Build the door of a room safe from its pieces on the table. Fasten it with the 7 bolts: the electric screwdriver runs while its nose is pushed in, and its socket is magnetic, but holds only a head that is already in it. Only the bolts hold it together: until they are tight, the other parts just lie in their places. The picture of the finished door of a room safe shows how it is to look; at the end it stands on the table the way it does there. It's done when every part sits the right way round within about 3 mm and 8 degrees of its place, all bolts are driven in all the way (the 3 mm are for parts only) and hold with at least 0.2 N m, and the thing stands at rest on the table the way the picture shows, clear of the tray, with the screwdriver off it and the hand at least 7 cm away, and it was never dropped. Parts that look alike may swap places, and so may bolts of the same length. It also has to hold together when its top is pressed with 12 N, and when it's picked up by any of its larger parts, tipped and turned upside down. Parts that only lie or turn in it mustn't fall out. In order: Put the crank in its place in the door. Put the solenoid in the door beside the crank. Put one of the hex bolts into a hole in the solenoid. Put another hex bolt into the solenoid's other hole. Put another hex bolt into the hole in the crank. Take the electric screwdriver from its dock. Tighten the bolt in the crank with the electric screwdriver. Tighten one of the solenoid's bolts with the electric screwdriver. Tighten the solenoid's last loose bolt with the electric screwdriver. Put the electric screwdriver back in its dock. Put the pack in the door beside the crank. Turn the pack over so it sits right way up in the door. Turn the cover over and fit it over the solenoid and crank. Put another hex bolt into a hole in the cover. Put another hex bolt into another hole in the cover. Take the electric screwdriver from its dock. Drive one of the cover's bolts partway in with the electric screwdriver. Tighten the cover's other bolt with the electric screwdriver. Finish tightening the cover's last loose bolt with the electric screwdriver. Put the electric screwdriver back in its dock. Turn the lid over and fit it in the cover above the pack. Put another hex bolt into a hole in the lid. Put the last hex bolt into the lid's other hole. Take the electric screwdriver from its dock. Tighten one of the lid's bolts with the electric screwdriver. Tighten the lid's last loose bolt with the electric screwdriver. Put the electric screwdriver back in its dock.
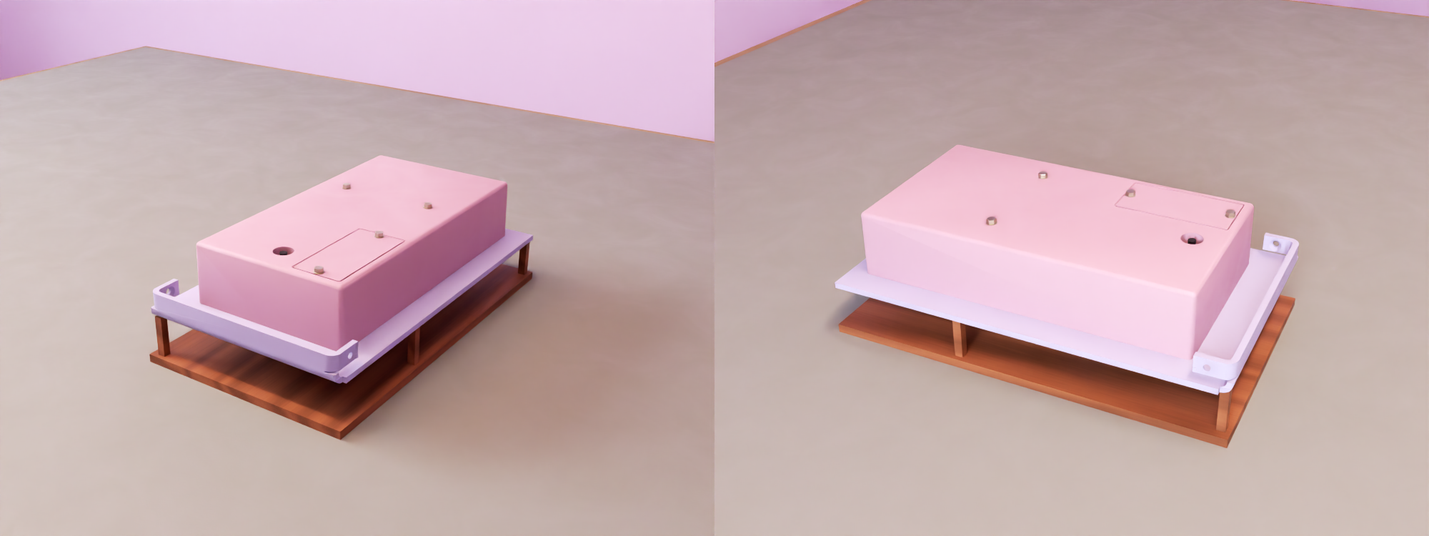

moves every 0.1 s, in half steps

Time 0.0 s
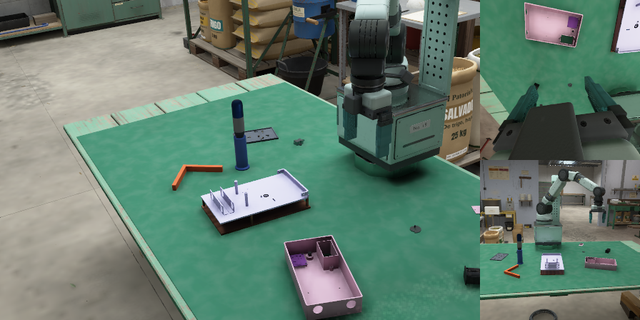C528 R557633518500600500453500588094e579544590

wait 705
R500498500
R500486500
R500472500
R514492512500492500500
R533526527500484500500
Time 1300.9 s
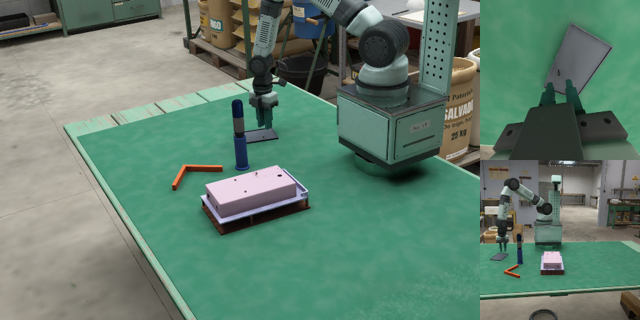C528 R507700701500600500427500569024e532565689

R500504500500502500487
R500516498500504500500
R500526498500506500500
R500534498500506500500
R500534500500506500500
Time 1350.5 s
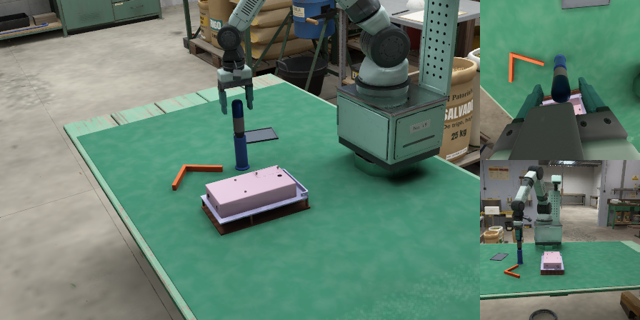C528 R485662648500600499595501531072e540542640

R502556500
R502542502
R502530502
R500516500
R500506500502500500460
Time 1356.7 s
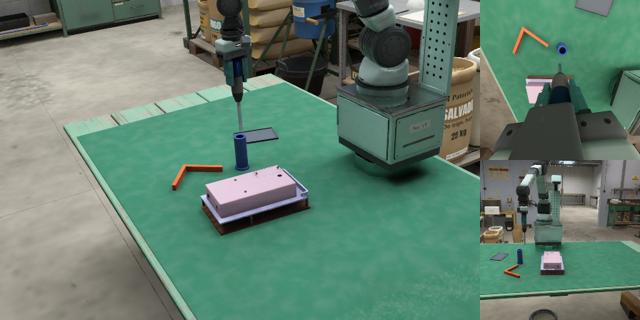C528 R487635636500600500579500561035e556533638

R510512419500438502500
R514514418500436500500
R518516420500434500500
R517514422500438500500
R515514424500442500500e490506490
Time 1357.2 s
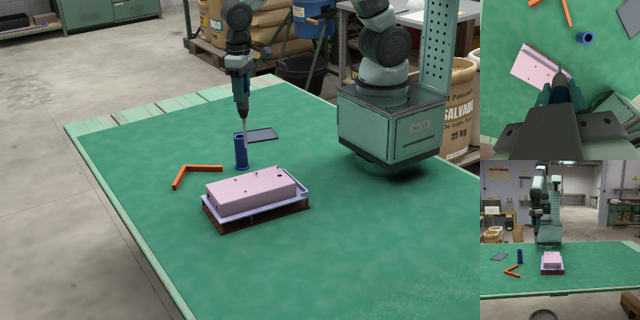C528 R491639614499600500531500595035e556534633

R512512431498450500500
R511510439498454500500
R510508452500462500500
R508508464500472500500
R507514472500480500500
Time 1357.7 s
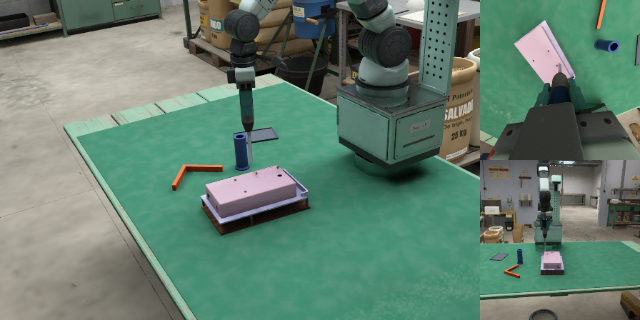C528 R494643599499600500493500600035e553535630

R505522481500486500500
R504524489500492500500
R501522496
R500512498
R500504500
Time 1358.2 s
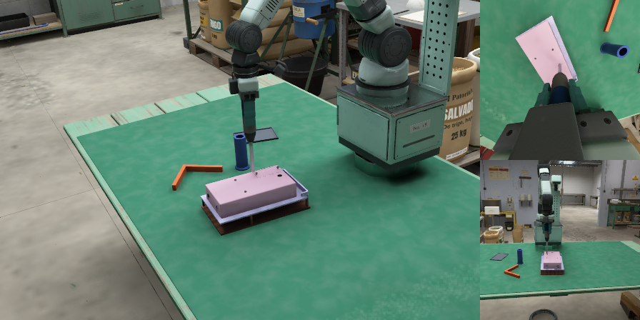C528 R495648596499600500486500599035e550538627

hold
hold
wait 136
R504500499
R506500501
R508500501
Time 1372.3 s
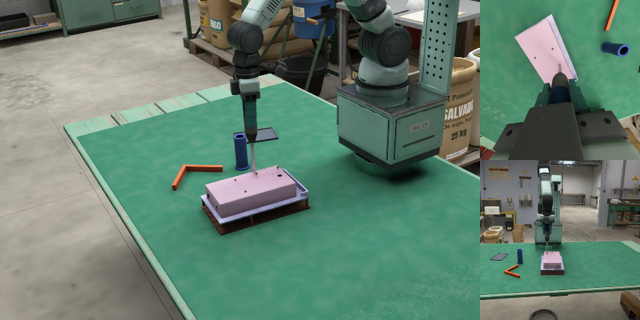C528 R496649596499600500486500599035e550537627

R506500501
R506502501
R506502501
hold
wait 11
R500500500
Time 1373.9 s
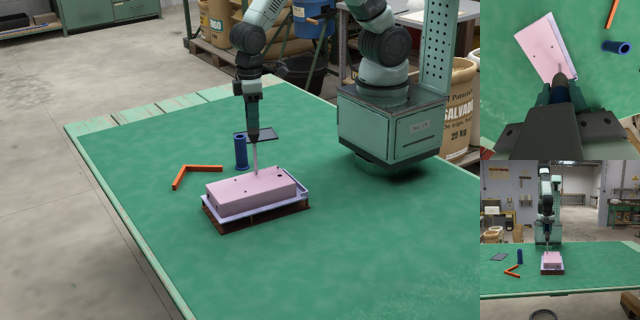C528 R497650596499600500486500599035e551537627

R500506500
R500512500
R502516500
hold
hold
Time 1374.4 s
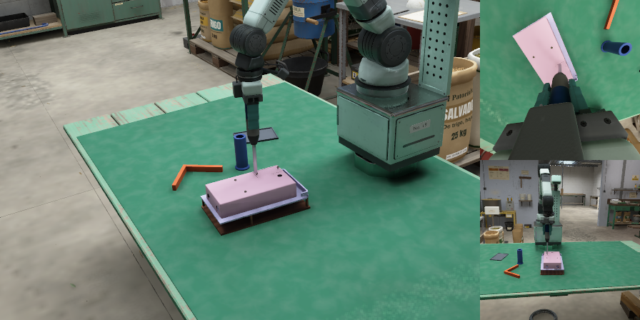C528 R497651597498600501486499599035e550538627

R502508500
hold
R500508500
hold
R502508500
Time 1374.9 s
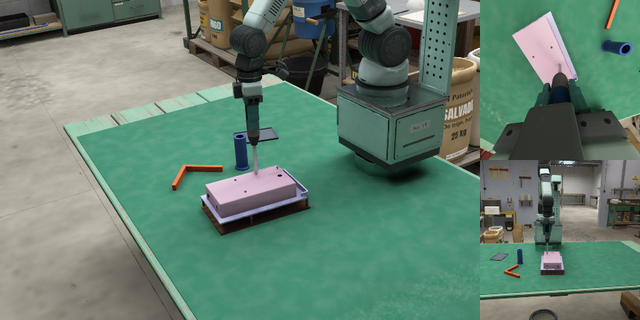C528 R497651596499600500486499599035e550538627

R502508500
R502510500
hold
R500508500498500500500
hold
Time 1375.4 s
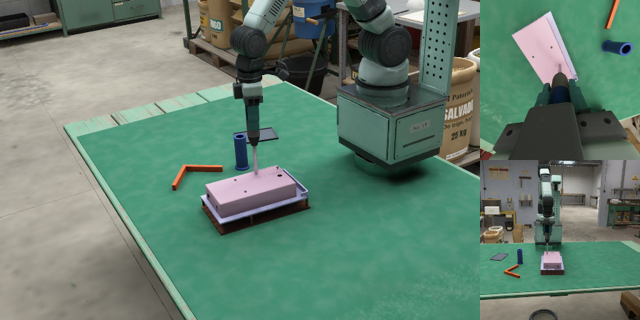C528 R497652596498600500486499599035e550538627

R500508500
R498510500
R498510502498500498500
R498508502
hold
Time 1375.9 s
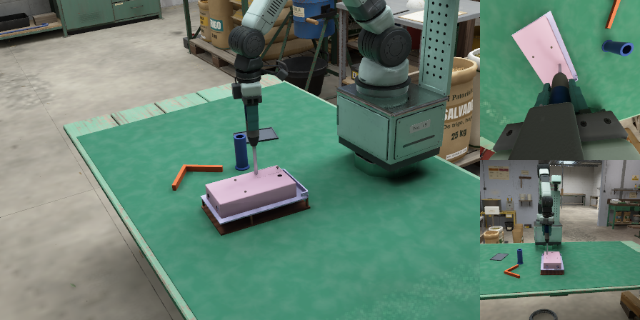C528 R497652597500600499486501599035e549538627

R500510500
hold
hold
hold
hold
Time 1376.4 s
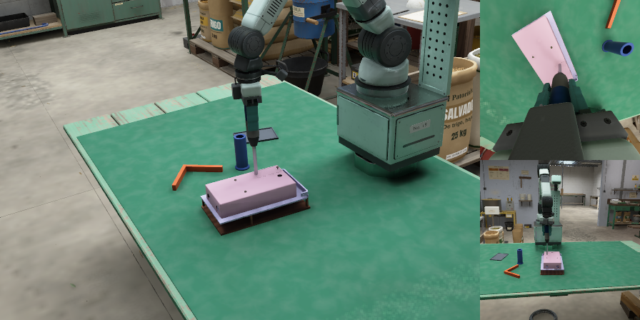C528 R497652597500600499486501599035e549538627

hold
R500510500
hold
hold
hold
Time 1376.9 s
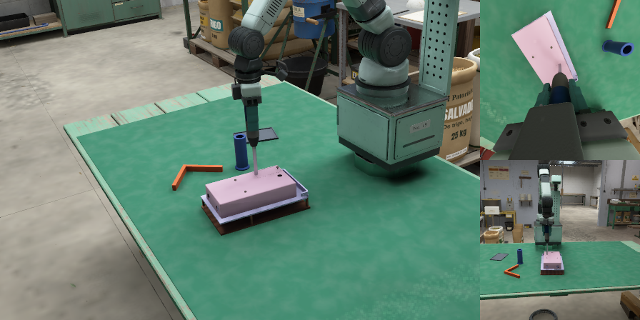C528 R497652597500600499486500599035e549538627

hold
hold
R500510500
hold
hold
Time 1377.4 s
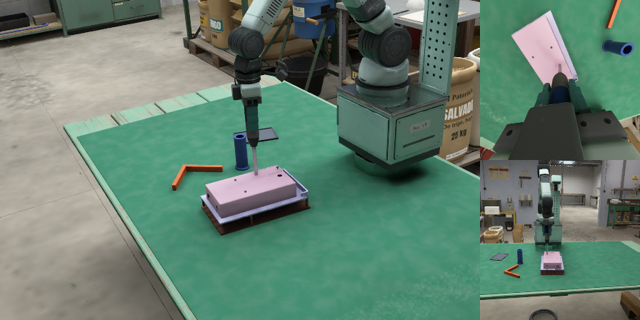C528 R496652597500600500486500599035e549539627

hold
hold
hold
hold
R500510500
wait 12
Re512502467
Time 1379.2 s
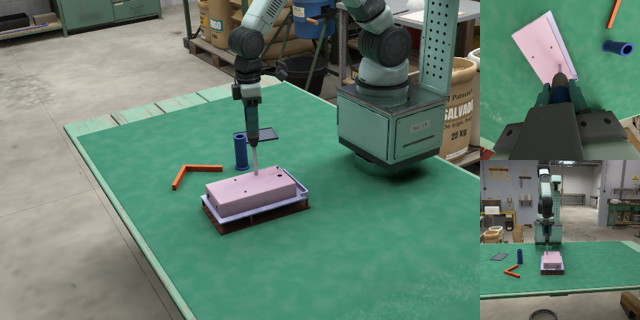C528 R497652597500600500486500599035e549539627

hold
hold
hold
hold
hold
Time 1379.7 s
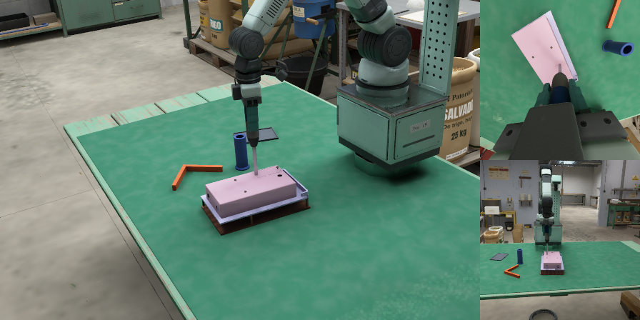C528 R497652597500600500486500599035e551538623

hold
hold
hold
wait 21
R502502500
R502488500
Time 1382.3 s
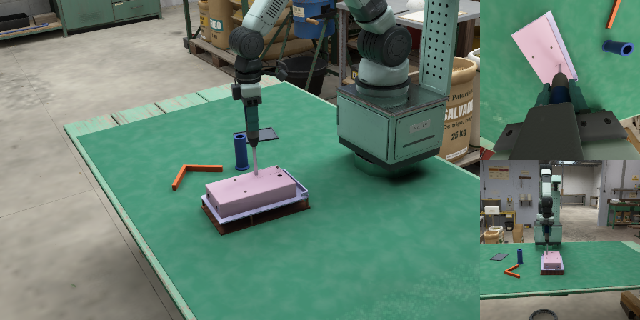C528 R497652597500600500486500599035e551538623

R509476505
R522472510
R536474518
R545486523
R547494522
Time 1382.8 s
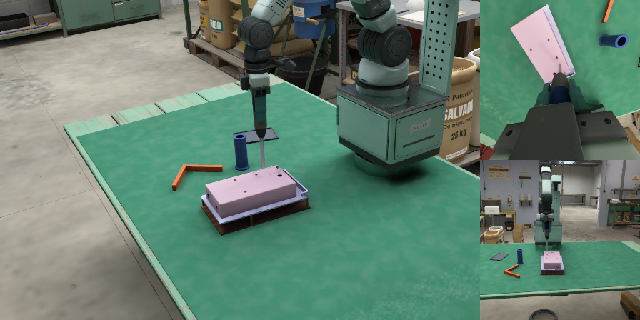C528 R504647600499600499486501599035e558533627

R540498517
R528500511
R516506507
R507508503
hold
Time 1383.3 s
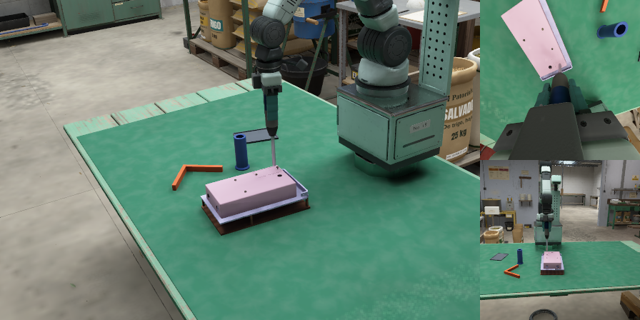C528 R510648603499600499486501599035e562532629

hold
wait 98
R502500500
R504500501
R507500503
R507500503500498502500
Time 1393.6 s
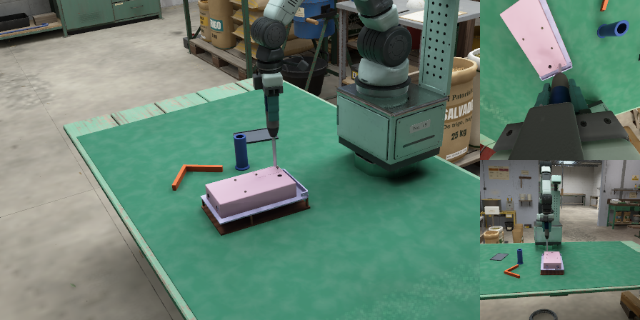C528 R511649603499600499486501599035e562531629

R506502501
R506502501500500500500
R504500501
hold
hold
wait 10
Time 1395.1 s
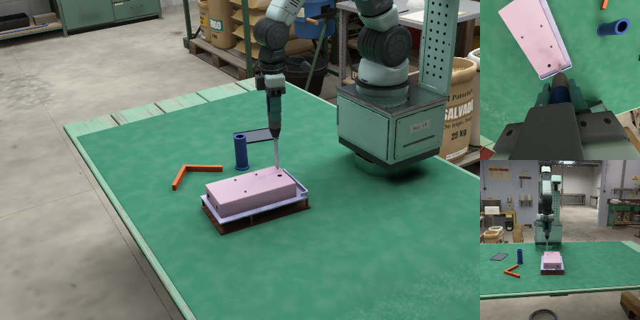C528 R512650604499600499486501599035e563531629

R502498498502500500500
hold
hold
R500496500
hold
hold
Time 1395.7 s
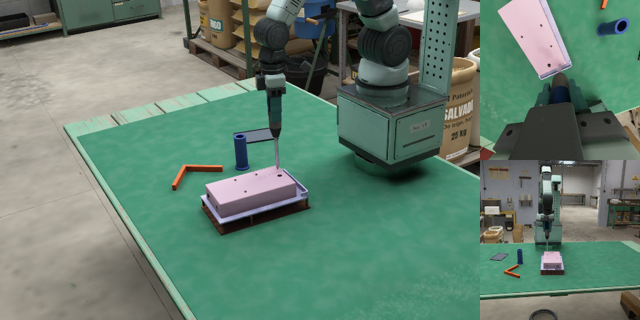C528 R512649603499600500486500599035e563531628

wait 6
R500500500
R500506500
R500512500
R500516500
hold
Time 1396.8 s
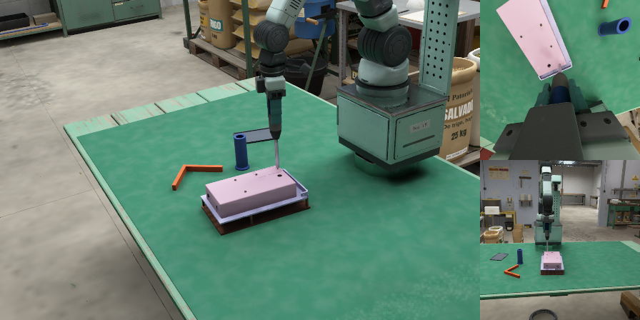C528 R512651603499600500485500599035e562532628

hold
hold
R500508500
hold
R500508502
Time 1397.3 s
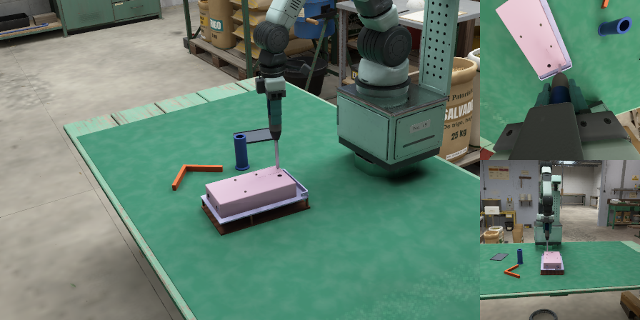C528 R512652603499600500485500599035e561532627

R500508502
hold
R500508500
R500510500
hold
